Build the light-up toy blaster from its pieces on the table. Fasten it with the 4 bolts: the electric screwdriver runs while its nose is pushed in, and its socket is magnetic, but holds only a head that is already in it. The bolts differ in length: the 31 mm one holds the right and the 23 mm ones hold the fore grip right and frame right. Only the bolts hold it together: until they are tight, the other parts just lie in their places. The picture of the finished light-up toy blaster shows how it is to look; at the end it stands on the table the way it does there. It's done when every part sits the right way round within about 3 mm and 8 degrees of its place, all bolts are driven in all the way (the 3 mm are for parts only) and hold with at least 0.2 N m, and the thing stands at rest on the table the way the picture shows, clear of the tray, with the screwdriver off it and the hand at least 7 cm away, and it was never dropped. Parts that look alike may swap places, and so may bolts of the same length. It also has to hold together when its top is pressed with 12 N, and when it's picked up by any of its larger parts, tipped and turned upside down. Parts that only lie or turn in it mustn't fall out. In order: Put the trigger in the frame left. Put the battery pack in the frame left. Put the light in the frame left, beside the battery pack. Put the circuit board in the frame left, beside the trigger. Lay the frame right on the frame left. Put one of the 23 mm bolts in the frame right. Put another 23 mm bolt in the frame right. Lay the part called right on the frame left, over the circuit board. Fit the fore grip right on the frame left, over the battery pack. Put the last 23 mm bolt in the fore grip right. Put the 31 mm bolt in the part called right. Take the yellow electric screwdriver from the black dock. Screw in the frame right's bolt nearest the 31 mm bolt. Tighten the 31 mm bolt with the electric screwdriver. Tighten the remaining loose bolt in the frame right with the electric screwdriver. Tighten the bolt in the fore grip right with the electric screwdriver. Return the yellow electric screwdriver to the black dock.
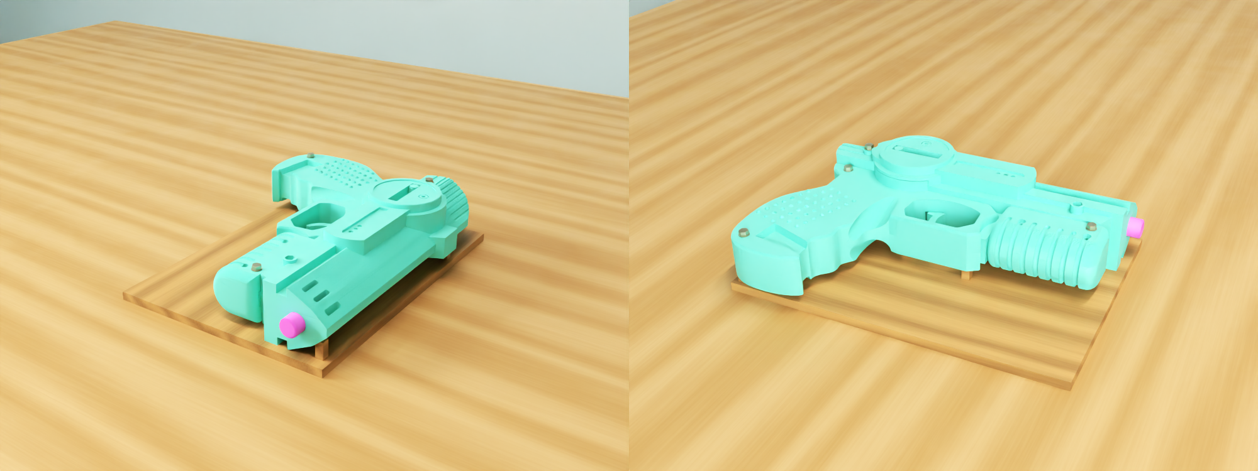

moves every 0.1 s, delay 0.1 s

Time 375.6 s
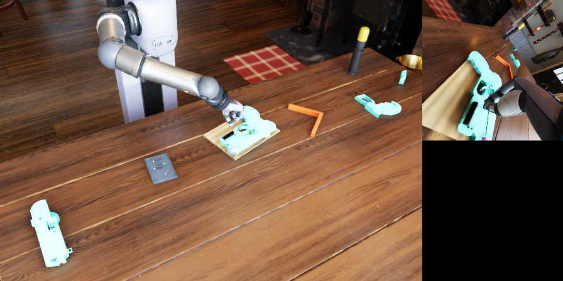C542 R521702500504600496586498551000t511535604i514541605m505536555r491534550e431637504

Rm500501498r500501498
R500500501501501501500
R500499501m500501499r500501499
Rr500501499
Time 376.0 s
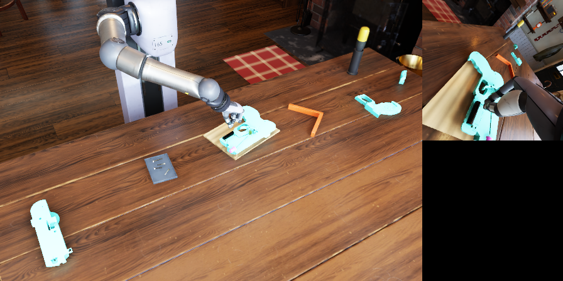C542 R520703500501600499587499549000t511535604i514541605m505537553r491535548e432638504

Rr500501499
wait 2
R500500501t503513495i502487495
R501504501t503510496i502490496
R501508501t502509497i501491497e500508499
R501509501t502507498i500493497r500500501
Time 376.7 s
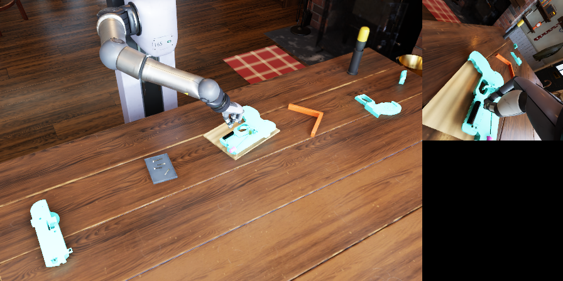C542 R520704500502600499587499549000t511535604i516542605m505538553r491536547e432638504

R500507501t502506498i500494497m500500501
R500505501t501503500i499500500m500499503r500499503
Rm500499505r500498505
Ri499501500m500499506r500498505
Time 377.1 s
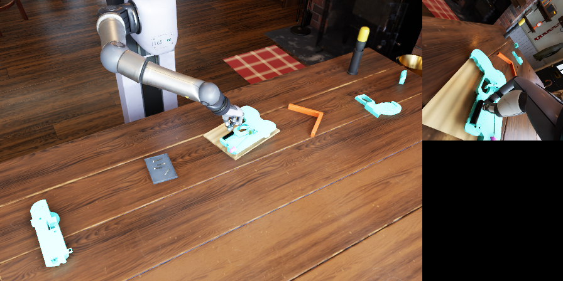C542 R520706500502600499587499549000t511533605i514541605m505537555r491535549e432640503

Rt502506498i501497499r500499504
hold
Rt501504499i500499500m500500502
Rt501504499r500500501
Rt501506499i500497499
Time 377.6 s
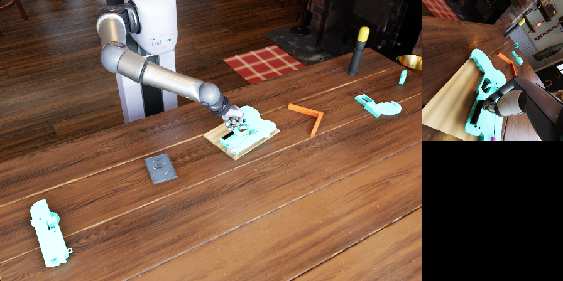C542 R521706500502600499587499549000t511534605i515542605m505536560r491534554e432641503

R500500501t502506498m500500499
R500501501r500500499
R501502501t502505499
Rt502506499
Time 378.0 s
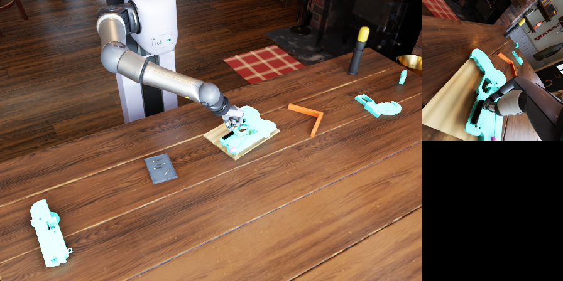C542 R520707500502600499587499549000t511535605i514543605m505536560r491534554e432641503

R501501502
R500501502t501504499
R500502501i500497499
R500503501m500500501r500500501
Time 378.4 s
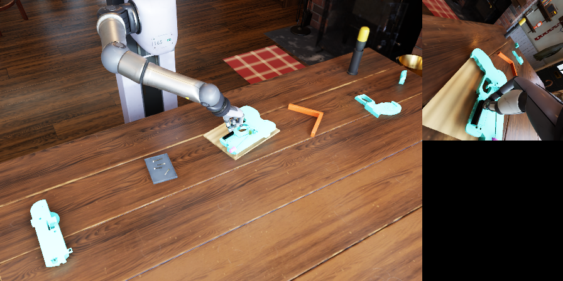C542 R521707500501600499587499549000t511535605i514543606m505536560r491534553e432641504

R500503501
R500503501t502505499i501496499
R500502501
R500502501
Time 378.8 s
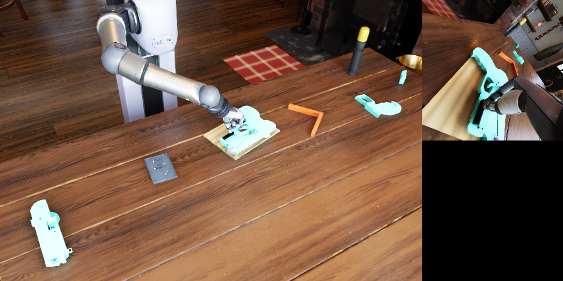C542 R521709500501600499587499549000t511535605i514544606m505536561r491534554e433642504

R500502501t501503499
R500499501
hold
Rt501504499
hold
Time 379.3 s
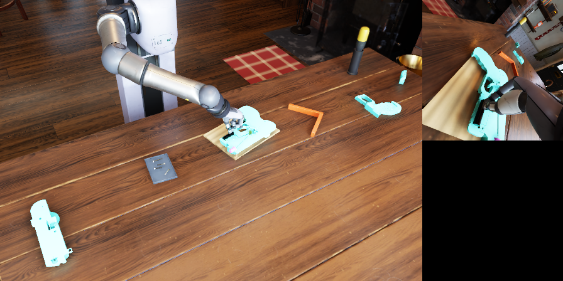C542 R521709500501600499587499549000t511535605i514543606m505536561r491534554e433642504

hold
hold
hold
hold
hold
R500500501
hold
hold
R500500501
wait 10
R500501501
R500502500
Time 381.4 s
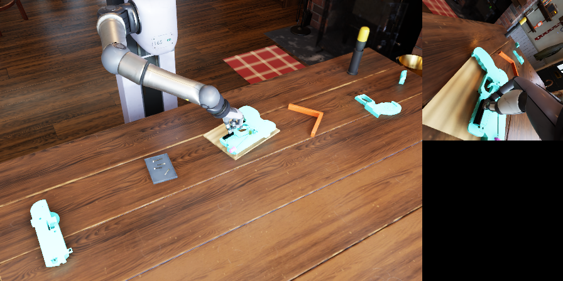C542 R521709500502600499587499549000t511535605i514543606m505536561r491534554e433642504

hold
R500499501
hold
hold
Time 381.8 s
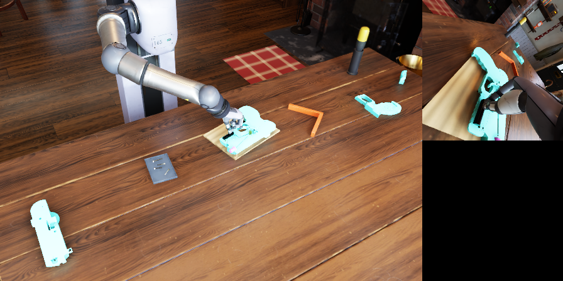C542 R520709500501600499587499549000t511535605i514543606m505536561r491534554e433642504

hold
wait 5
R500496501
R500492501
R501486499
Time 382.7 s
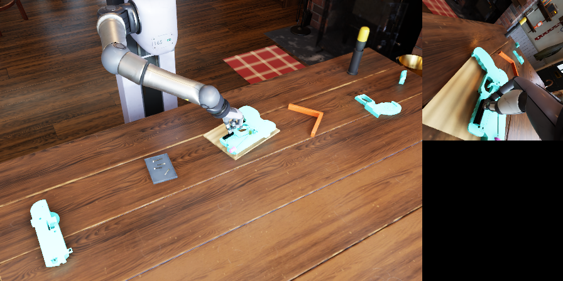C542 R520709500501600499587499549000t511535605i514543606m505536561r491534554e432642504

R503482497
R506481492
R508483487
R509486485
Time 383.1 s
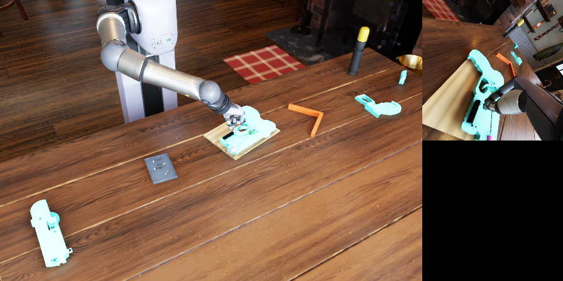C542 R521703499502600499587499549000t511535605i514543606m505536561r491534554e433639504

R508489486
R505492491
hold
hold
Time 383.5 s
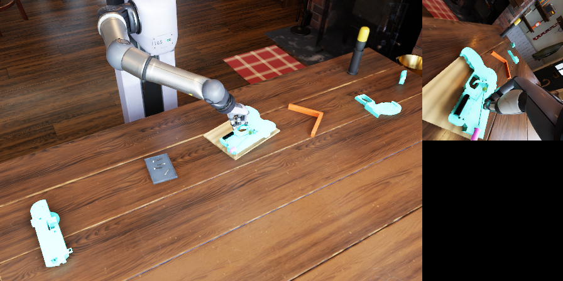C542 R524699494501600500587499549000t511535605i514543606m505536561r491534554e437639505

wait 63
Ri500498499
Rt501496501i499507502m500500506
Rt501485502i499523503m499503521
Rt499469501i502536501m499529540r500500501
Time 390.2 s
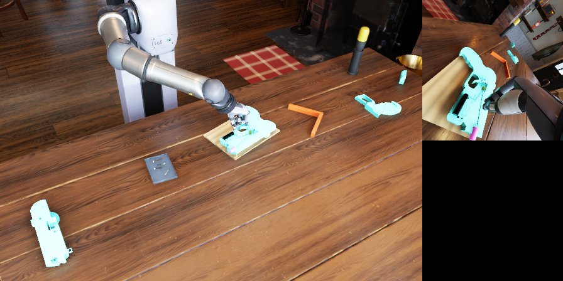C542 R524699493501600499587499549000t512533606i514546606m505536565r491534554e437639505

Rt501464499i504534499m500550536
Rm501547519r500500501
Rt501482496i504514497
Ri503509497m501511499
